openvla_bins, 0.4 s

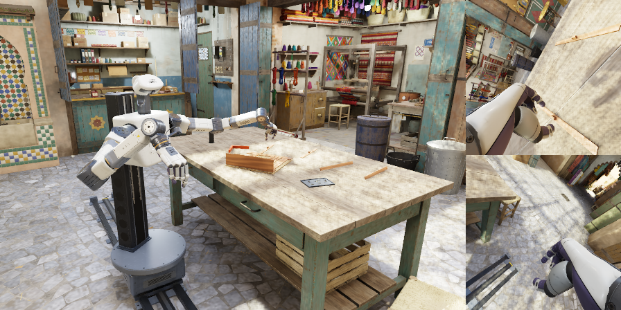R -199 101 1176, 1 96 28, 78 17 -61, 21, tips 15 22 125, 15 72 125, 7 43 75, -10 40 66, -21 39 59. L 257 -118 2220, -13 79 59, -87 20 -46, 25, tips 15 -19 124, 15 -75 126, 6 -43 74, -9 -40 66, -21 -39 60. Base. Camera 609, -1 -96 -28

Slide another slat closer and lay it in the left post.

128 128 128 128 128 128 55 128 128 128 128 128 128 128 128 128 128 128 128 128 128 128 127 129 155 117 77 109 27 128 129 129 128 128 129 128 128 129 128 128 128 128 128 127 128 128 128
